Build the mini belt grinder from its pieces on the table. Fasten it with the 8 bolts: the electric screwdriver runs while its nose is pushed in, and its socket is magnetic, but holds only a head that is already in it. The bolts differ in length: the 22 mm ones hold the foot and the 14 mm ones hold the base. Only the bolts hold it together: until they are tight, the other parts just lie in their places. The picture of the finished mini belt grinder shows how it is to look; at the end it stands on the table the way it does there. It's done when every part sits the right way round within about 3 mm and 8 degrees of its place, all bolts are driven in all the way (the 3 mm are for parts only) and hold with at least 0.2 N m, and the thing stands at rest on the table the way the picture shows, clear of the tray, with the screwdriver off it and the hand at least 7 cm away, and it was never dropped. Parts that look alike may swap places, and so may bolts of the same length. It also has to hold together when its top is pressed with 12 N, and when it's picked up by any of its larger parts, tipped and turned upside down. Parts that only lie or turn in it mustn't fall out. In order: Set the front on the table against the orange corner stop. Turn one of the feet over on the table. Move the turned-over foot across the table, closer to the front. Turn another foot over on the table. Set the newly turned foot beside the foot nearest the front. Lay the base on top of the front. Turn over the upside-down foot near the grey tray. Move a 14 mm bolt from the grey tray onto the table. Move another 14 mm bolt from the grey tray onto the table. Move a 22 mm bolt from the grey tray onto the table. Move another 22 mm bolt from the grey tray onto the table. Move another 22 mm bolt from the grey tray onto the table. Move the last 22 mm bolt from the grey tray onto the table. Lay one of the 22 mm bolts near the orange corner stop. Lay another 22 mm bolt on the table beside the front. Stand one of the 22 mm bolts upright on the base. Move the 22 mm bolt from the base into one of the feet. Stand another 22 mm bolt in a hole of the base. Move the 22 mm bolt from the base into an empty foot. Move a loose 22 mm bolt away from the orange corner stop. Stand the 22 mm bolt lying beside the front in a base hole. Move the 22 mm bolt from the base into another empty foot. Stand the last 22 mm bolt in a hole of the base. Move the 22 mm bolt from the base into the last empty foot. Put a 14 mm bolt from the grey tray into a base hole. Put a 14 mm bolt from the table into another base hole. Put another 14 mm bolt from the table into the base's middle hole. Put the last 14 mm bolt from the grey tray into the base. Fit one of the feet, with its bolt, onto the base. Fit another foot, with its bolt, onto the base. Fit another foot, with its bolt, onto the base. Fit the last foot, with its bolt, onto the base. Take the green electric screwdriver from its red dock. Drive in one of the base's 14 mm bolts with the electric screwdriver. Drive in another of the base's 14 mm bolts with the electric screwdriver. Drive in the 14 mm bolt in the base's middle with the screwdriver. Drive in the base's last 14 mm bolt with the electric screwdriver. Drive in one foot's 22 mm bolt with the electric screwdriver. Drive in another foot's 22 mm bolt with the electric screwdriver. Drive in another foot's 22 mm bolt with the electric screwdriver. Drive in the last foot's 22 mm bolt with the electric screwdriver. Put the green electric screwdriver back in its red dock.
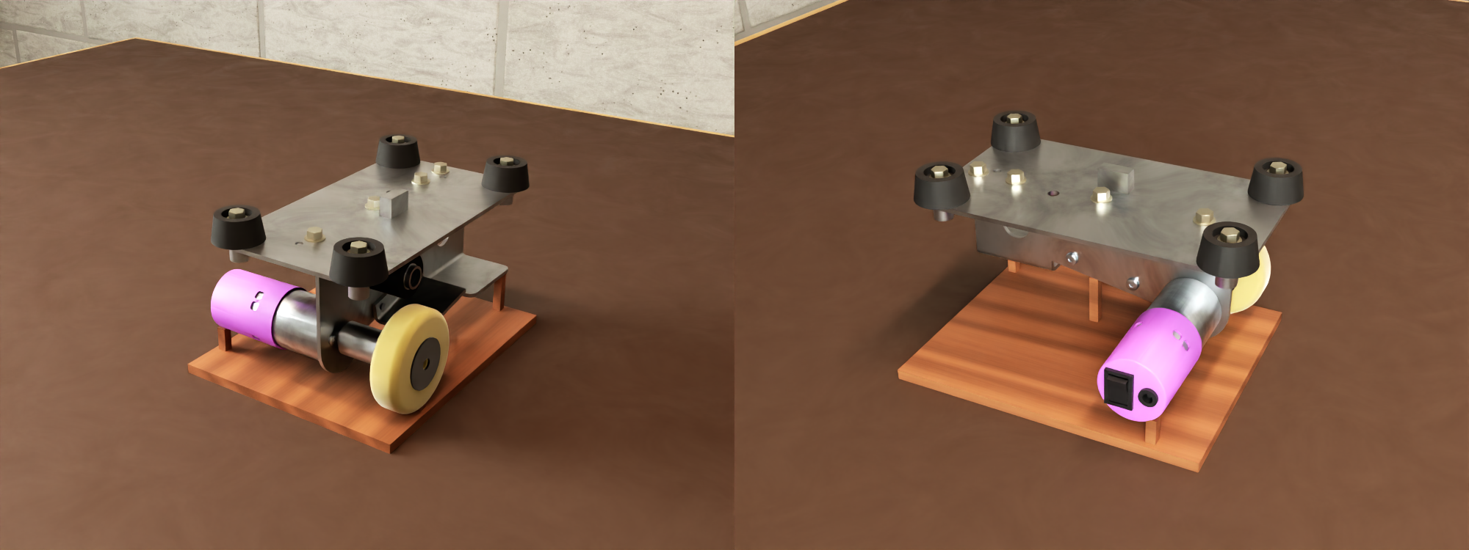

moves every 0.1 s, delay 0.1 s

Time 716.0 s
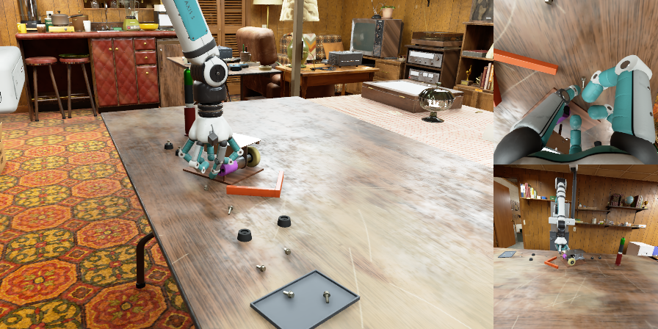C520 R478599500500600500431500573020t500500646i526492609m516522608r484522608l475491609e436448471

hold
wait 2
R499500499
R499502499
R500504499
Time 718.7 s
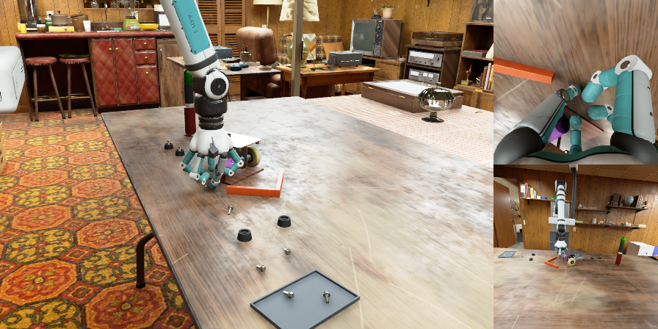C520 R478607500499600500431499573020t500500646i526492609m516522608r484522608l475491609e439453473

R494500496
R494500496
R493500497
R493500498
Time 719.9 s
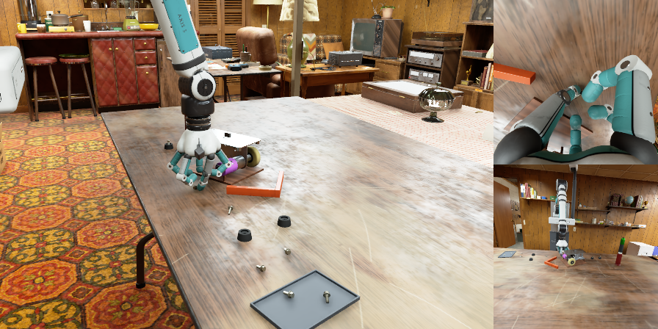C520 R470607499499600500431500573021t500500647i526492609m516522608r484522608l475491609e437451474

R494499502
R494500502
R494500503t500499500
R495499503
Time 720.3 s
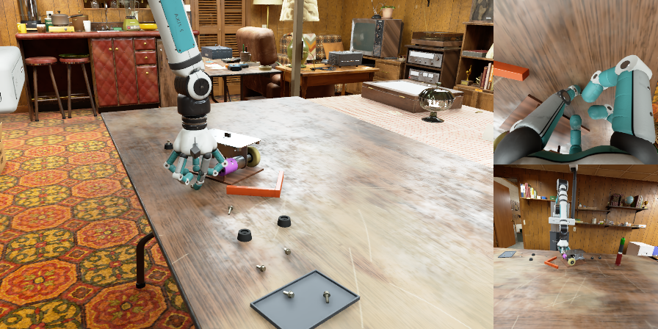C520 R468607500499600500431500573020t500500647i526492609m516522608r484522608l475491609e436451475

R495499504
R495499504
R496500504t500501500
R497500504
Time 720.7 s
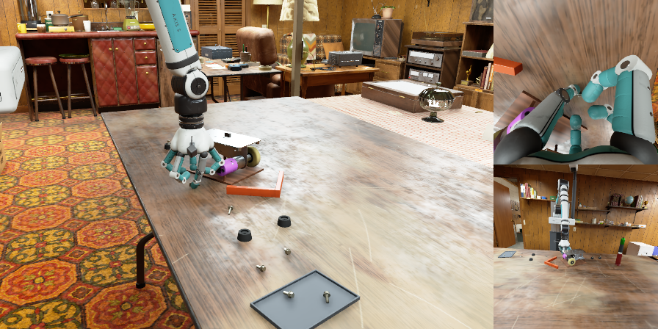C520 R466607502499600500431500573021t500499647i526492609m516522608r484522608l475491609e434450477

R497500505
R497500505
hold
hold
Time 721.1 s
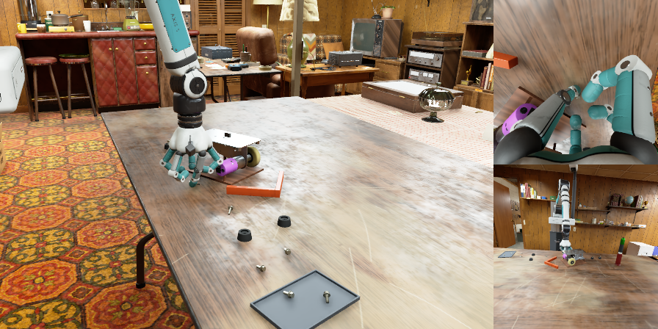C520 R465607504499600500431500573021t500500647i526492609m516522608r484522608l475491609e434451478

hold
Rl499501500
Rt500499500
hold
Rl499501499
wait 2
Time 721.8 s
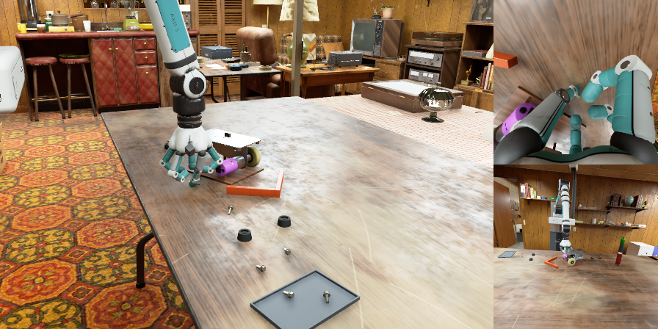C520 R464607504500600500431500573021t500500646i526492609m516522608r484522608l474492607e433451478

hold
hold
Rl500500501
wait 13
Rl500499500
hold
hold
hold
Rt500501500
hold
Rl500500501
hold
Rl500501500
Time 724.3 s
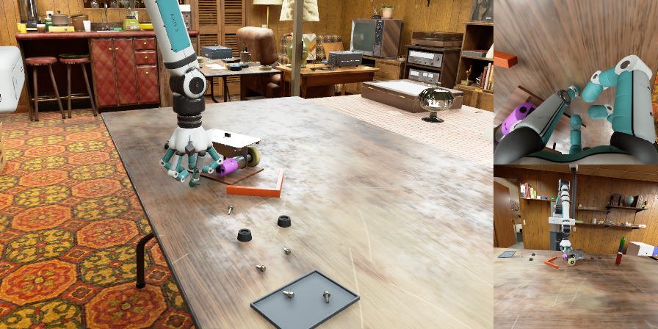C520 R464607504500600500431500573021t500501646i526492609m516522608r484522608l474491608e433451478

hold
Rt500499501
hold
hold
hold
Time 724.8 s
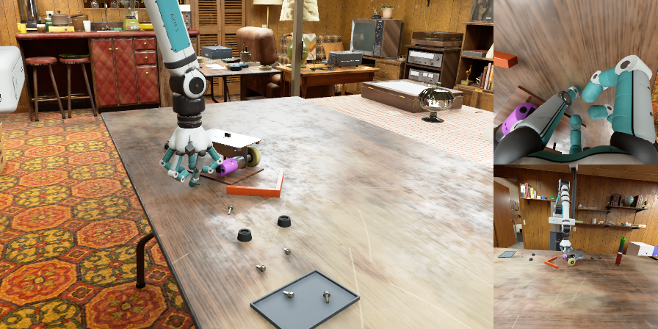C520 R464607504500600500431500573021t500501647i526492609m516522608r484522608l474492608e433451478

hold
Rt500496502
hold
hold
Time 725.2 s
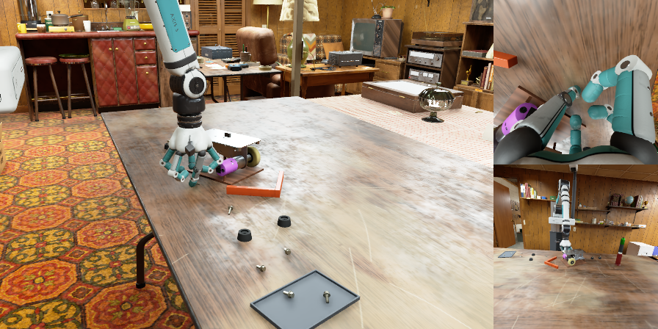C520 R464607505500600500431500573021t500501647i526492609m516522608r484522608l474492608e433451478

R499497499
R499492499t500498500
R499484499
R500476499t500502499
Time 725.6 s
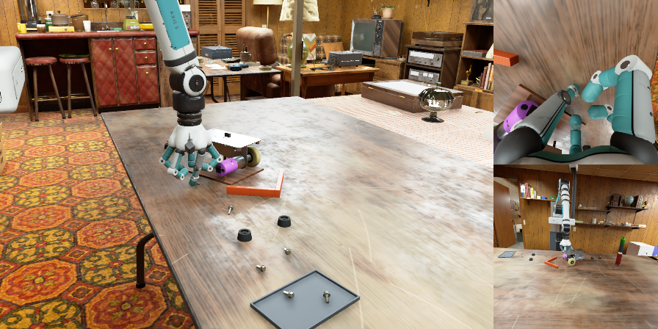C520 R464605505499600500431500573021t500499648i526492609m516522608r484522608l474492608e433449478

R501469499
R501465498
R501465499
R499468499
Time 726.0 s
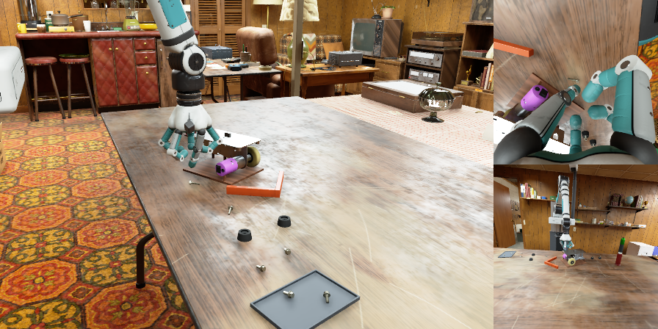C520 R465593505500600500431500573020t500500647i526492609m516522608r484522608l474492608e428440474

R499474499
R499481499
R499489499
hold
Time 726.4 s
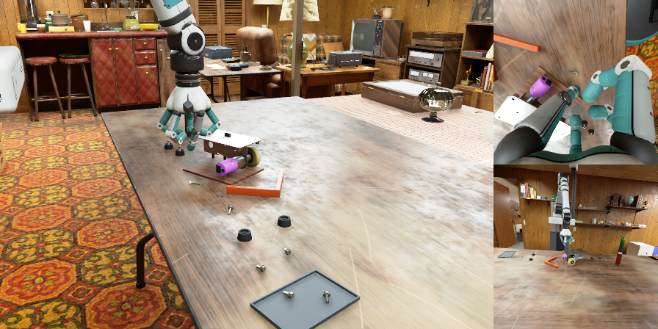C520 R464582504499600500431500573020t500500647i526492609m516522608r484522608l474492608e423433469

hold
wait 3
Rt500496501i501500503m500500503r500500503l499499503
Rt500477507i513496522m505506519r496506519l487495522
Rt500444509i546485535m518525536r482525536l454485535
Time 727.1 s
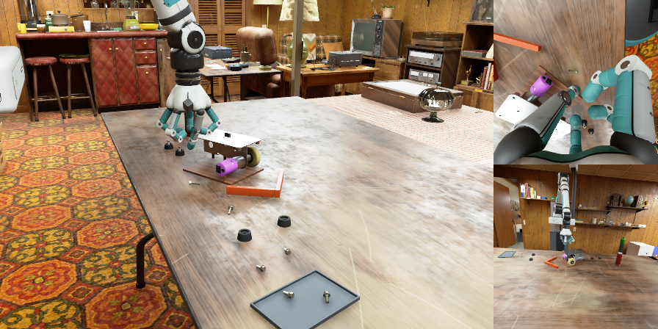C520 R464581505499600500431499573021t500499647i526492609m516522609r484522609l474492609e423433469

Rt500424501i572477524m532543534r469543534l428477524
Rt500436493i569478502m530541519r470541519l431478502
Ri545485487l454485486
Rt500484494i520493487l479493487
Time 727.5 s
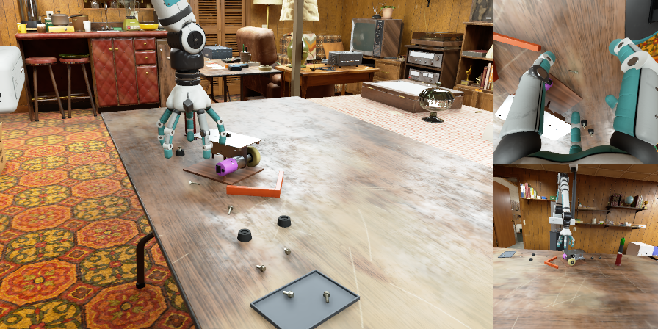C520 R464582505499600500431499573132t500426653i592471643m544560648r456560648l409470642e423433469

Ri509497493m504506498r496506499l491497493
Rm503504499
hold
hold
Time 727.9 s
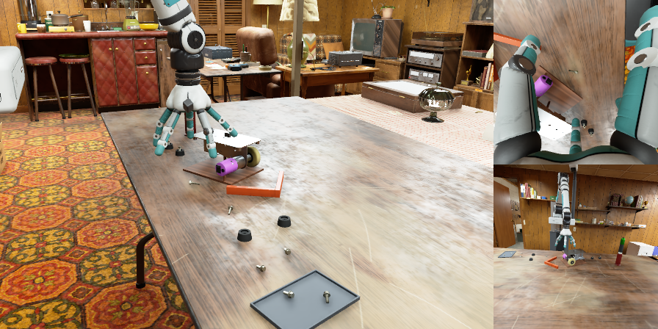C520 R464582505499600500431499573158t500410647i613464629m552572647r448572647l387463629e423433469

hold
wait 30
Rt500502500m499499500r501499500
R500496501500504500500t500505500m497496500r503496500
R501492504500510500500t500508500m495493500r505493500
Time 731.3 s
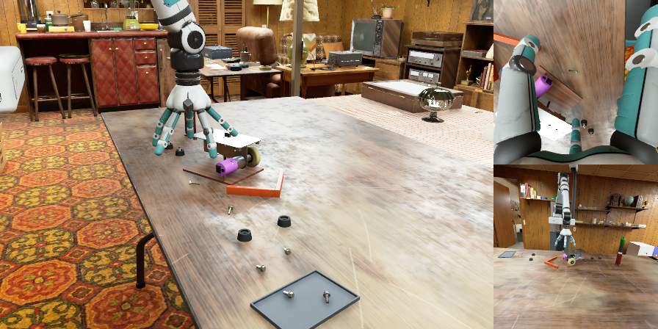C520 R464581505499600500432499573158t500411647i613463629m553572647r448572647l387463629e423433469

R502489506500514499500t500510500m494492500r506492500
R503488507500517500500t500510500m494492500r506492500
R504490509500519500500t500508500m494492500r506492500
R505494510500519500500t500506500m494491500r506491500
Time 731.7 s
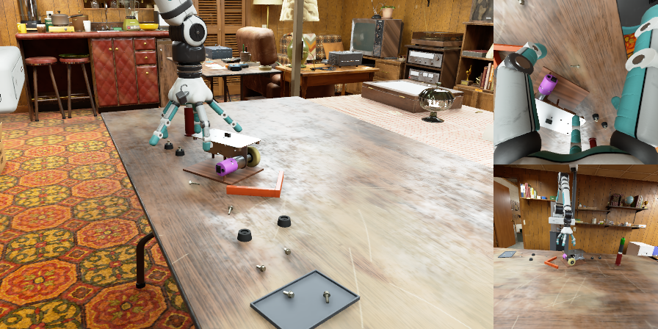C520 R465577508499600500450500586138t500423647i613464629m545562647r455562647l387463629e421431469

R504498510500518500500t500505500m494491500r506491500
R505501510501518500500t500506500m494491500r506491500
R504506509501519500500t500507500m493491500r506491500
R504510507500518500500t500507500m493491500r507491500
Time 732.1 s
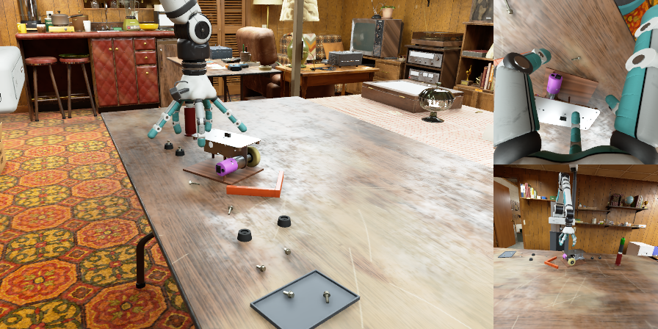C520 R468577513500600500475500597116t500431647i613464629m538552647r462552647l387463629e422433471

R503510505500516499500t500508500m493491500r507491500
R502508503500513499500t500508500m493491500r507491500
R501504501500507500500t500508500m493491500r507491500
Rt500508500m493491496r507490496
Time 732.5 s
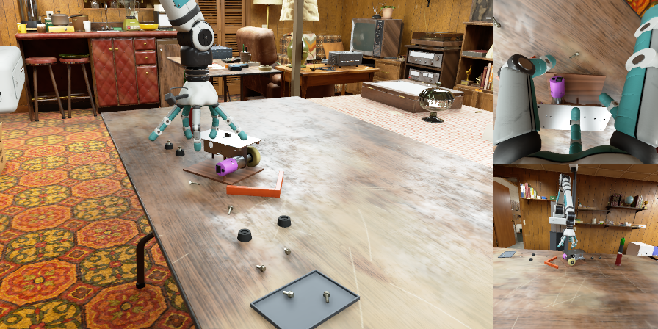C520 R469581515500600500497500600092t500440647i613464629m530541647r470541647l387463629e424436474

Rt500509500m493490492r507490492
Rt500510500m493491489r507491489
Rt500510498m494491489r506492489
Rt500511494m494492493r506492493
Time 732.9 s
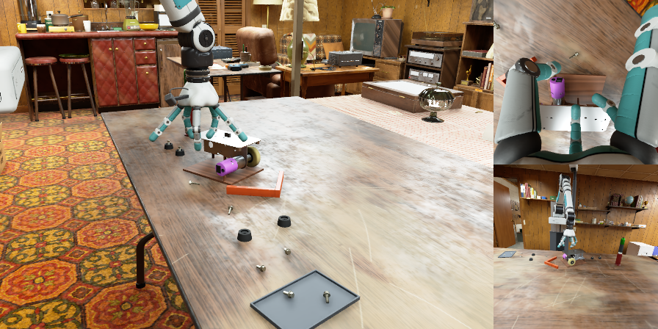C520 R469582515500600500498500600064t500452647i613464629m521529638r479529638l387463629e424437474

Rt500511490m494492496r506491496
Rt500511488m494492499r506492499
Rt500510491r504494500
Rt500510495m497496500r503496500
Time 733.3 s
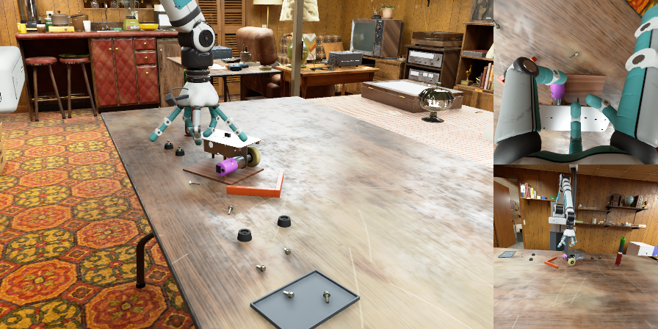C520 R469582515500600500497500600038t500466635i613464629m514519633r486519633l387463629e424437474

Rt500508499m497496500r503496500
Rt500507500
Rt500505500
Rt500506500
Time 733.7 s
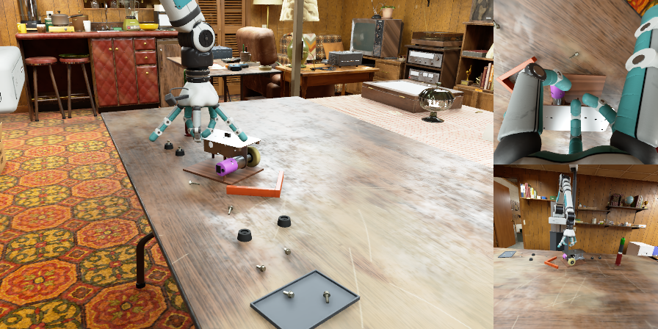C520 R469582515500600500497500600026t500475633i613464629m511516633r489515633l387463629e424437474

Rt500501499m499499499r501499499
Rt500502498i498501502m499498498r501498498l502501502
Ri496501504l505501504
Rt500502499i495502505l506502505
Ri495501504m499499500l506502505
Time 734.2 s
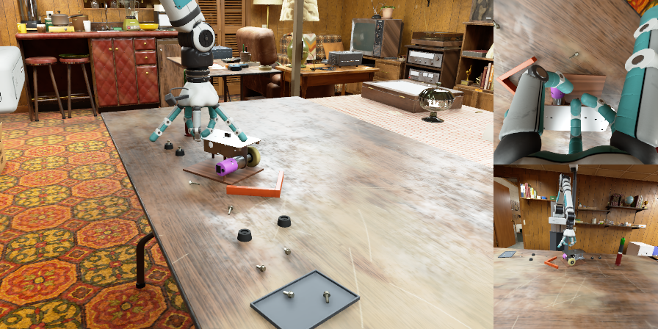C520 R469582515500600500497500600020t500480631i611464631m510513631r490513631l389464631e424437474

Ri496501503l506502505
Rl506502505
Ri496501503
Ri496501503
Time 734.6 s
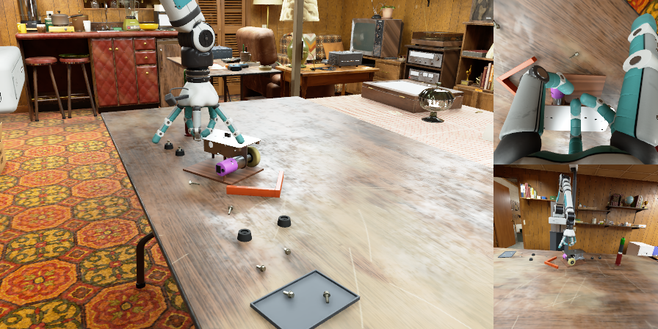C520 R469582515500600500497500600018t500481631i606466635m509513631r490513631l396466637e424437474

Ri496501503l501500500
Rl499500499
Rt500499501i501500499m501501501r499501501l496499497
Rt500498501i507498494m503504501r498503501l492497494
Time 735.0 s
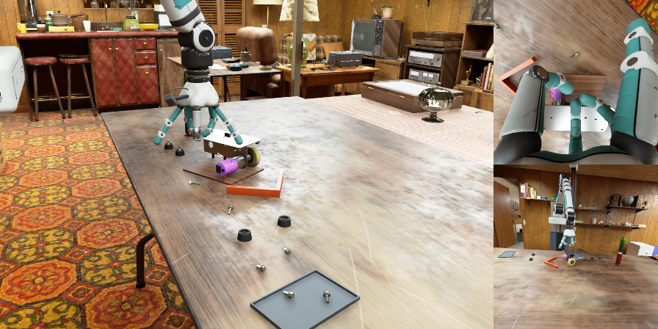C520 R469582515500600500497500600018t500481631i602467638m509513631r490513631l398467638e424437474

Rt500497501i510497492m504505501r497505501l490497492
Ri509497492r497504501l492497493
hold
hold
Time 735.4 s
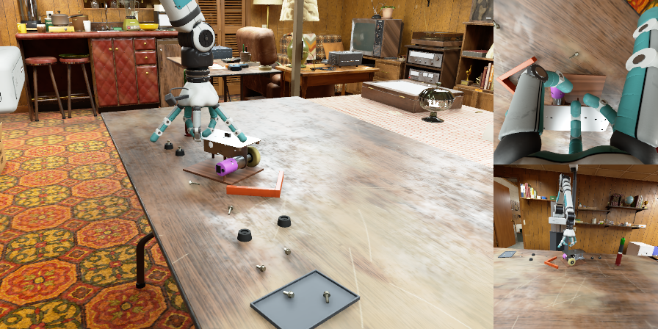C520 R469582515500600500497500600027t500478632i611464631m513517632r488517632l388464630e424437474

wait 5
Rt500503500m498498500r502498500
Rt500501500i500500501m499499500r501499500
Rt500502499i498501502m499498499r501498499l503501502
Rt500502499i496501504m499498499r501498499l505502504
Ri494502505l505502505
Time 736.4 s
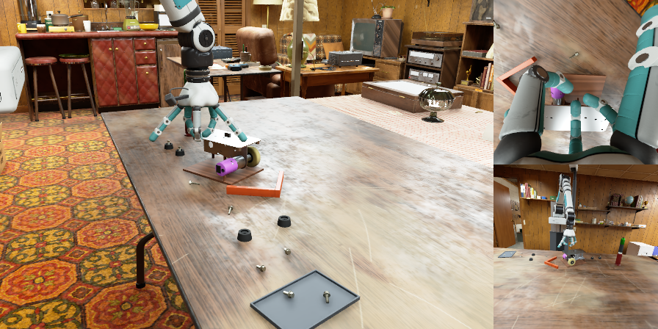C520 R469582515500600500497500600024t500480632i612464630m512516632r488516632l389464631e424437474

Ri494502505l506502505
Rt500501500i494502505l506502505
Ri494502505m499499500r501499500
Ri494502504l504501503
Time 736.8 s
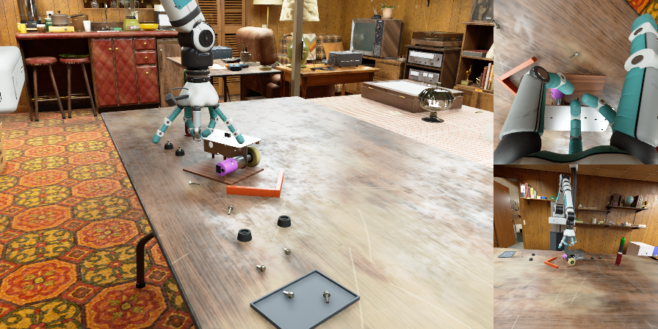C520 R469582515500600500497500600021t500482631i605466636m511515631r489515631l396466636e424437474

Rt500501500i496501503l503501502
hold
Ri499500501
Rt500499501i511497491m500501501r500500501l489496491
Ri510497492
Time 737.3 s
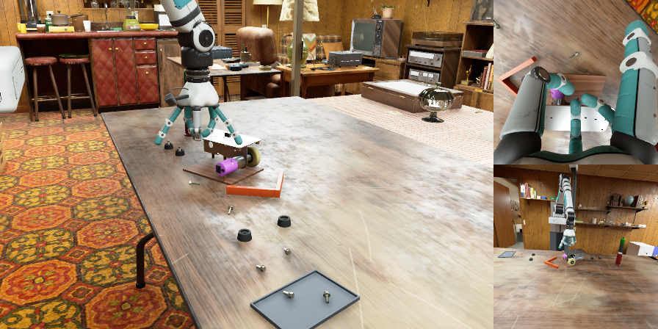C520 R469582515500600500497500600019t500483631i601467639m510514631r490514632l399467639e424437474

Rt500499501i510497492l490497492
Ri505498495
hold
hold
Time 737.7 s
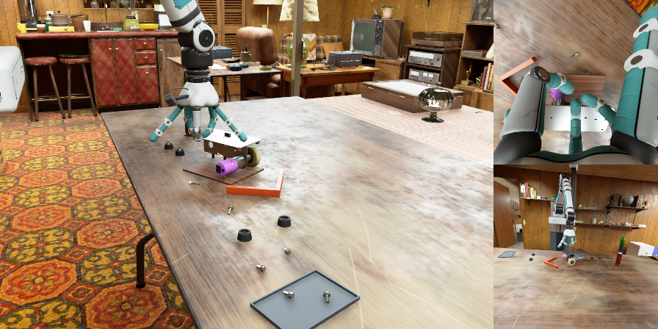C520 R469582515500600500497500600020t500482632i612464630m510515632r489514632l387463629e424437474

Ri504499496
Ri504499496
hold
Ri504499496
Ri504499496
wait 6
R499500499
R498505497
R497511496
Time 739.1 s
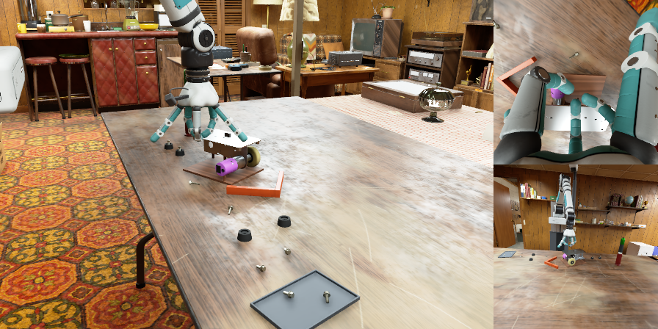C520 R469582515500600500497500600020t500482632i610464632m510515632r489514632l387463629e424437474

R495518495501499500500
R493523494
R492525492500499500500
R493524491500498500500
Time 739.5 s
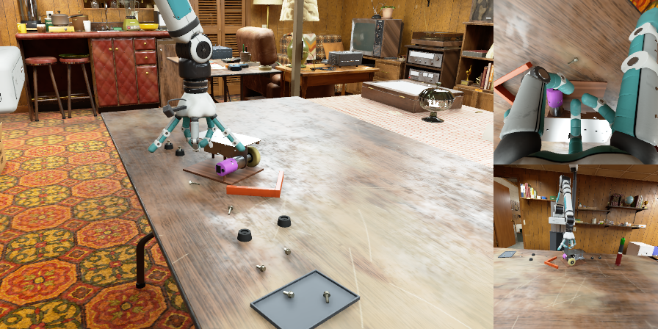C520 R467589514500600500497500600020t500482632i610464632m510515632r490514632l387463629e427441476

R493523491
R493522492500499499500
R493522493500498499500
R493522493
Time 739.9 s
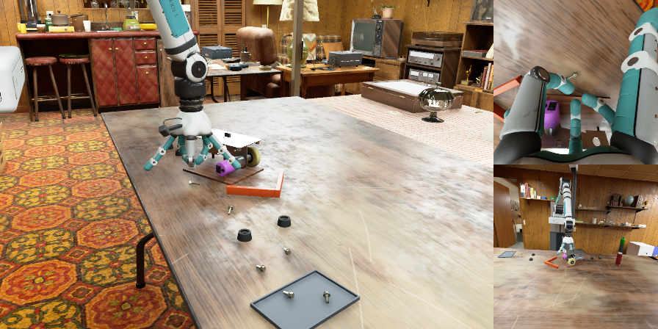C520 R464600510500600500494500600020t500482632i610464632m510515632r490514632l387463629e430447479

R495520495501499500500
R497515498
R499510499
R500506499
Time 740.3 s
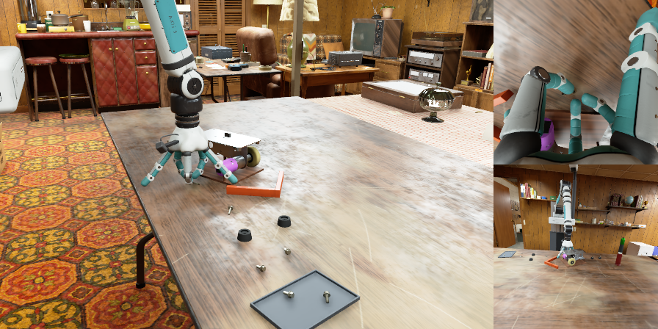C520 R462609509500600500493500600020t500482632i610464632m510515632r490514632l387463629e432452481

hold
hold
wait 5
R499500499
hold
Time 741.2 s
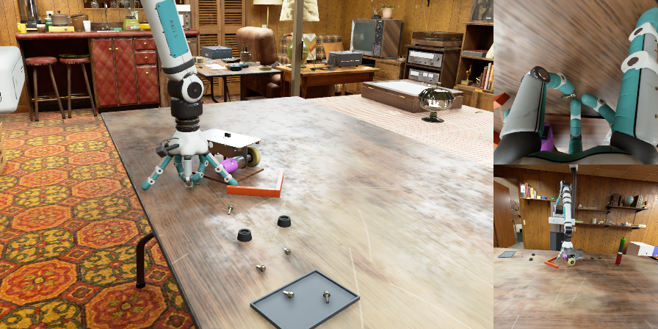C520 R463610509500600501493499600020t500482632i610464632m510515632r490514632l387463629e433454481

Rt500503500i502499498m498497500r502497500
Rt500504500m498496500r503496500
Rt500505500m497496500r503496500
Rt500504500m497496500r503496500
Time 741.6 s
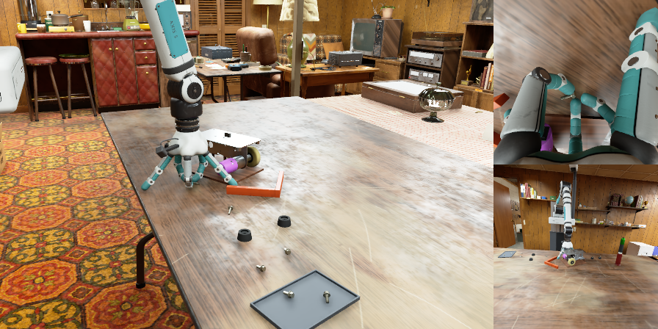C520 R462611509500600501493499600015t500484632i610464632m509513633r491512633l387463629e433454482

Rt500505500m497496500r503496500
Rt500499500m497496500r500500499
R500500499m497496500r500500499
Rm496495501
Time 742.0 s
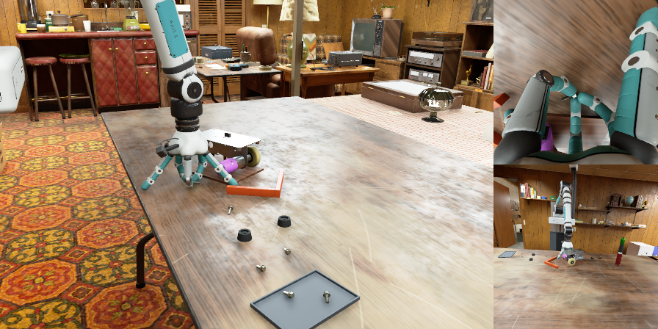C520 R462610509500600501493499600008t500488633i610464632m507509633r493510634l387463629e433454481

Rt500504499m500500499r502497499
Rt500505498i499500501m500500498r503497498l503501503
Ri497501502l505501504
Ri497501503m499500499r502497498l505502505
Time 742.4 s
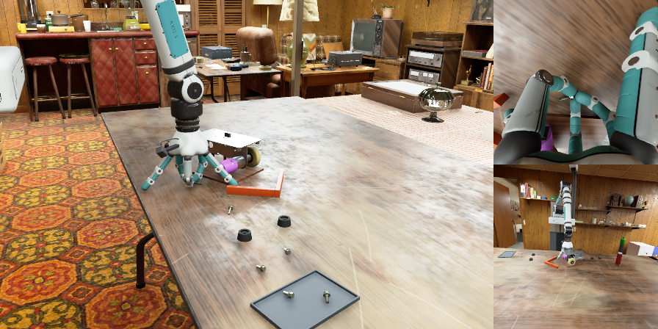C520 R463611509500600501493499600005t500488632i610464632m505506632r493510633l388464630e433454482

Ri497501502l504501503
R499499499i495502504l505502504
R499497499
R499495499i494502504l505502504
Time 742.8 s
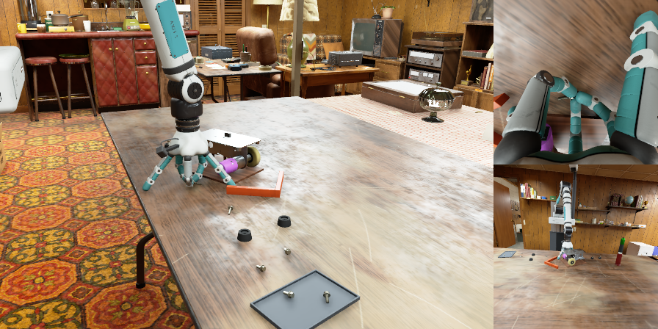C520 R462611509500600500493500600005t500489632i607465634m505506632r493510633l393465634e433454482

Ri495502504l505501503
R500498499i496501503
Ri497501502l503501502
hold
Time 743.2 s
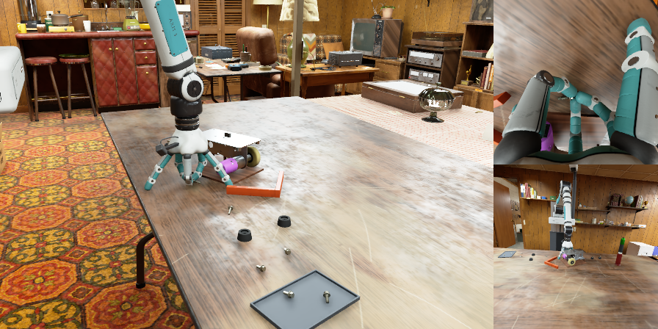C520 R462609509500600500493500600004t500489632i602467638m505506632r493510633l398467638e432453481

hold
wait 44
R499496499
R499491499
R499485499500498500500
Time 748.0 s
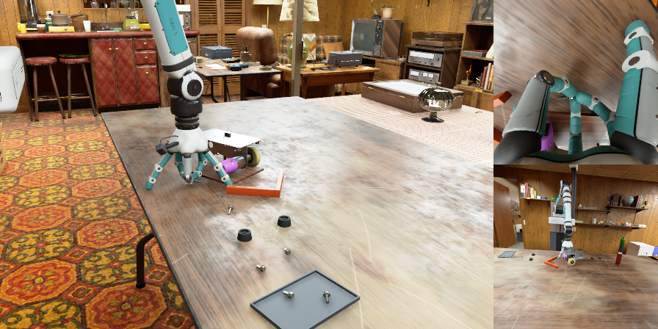C520 R462609509500600500493500600004t500489632i601467639m505506632r493510633l399467639e432453481

R499481500499495499500
R498475501498490498500
R498469502497485497500
R499465503497481497500
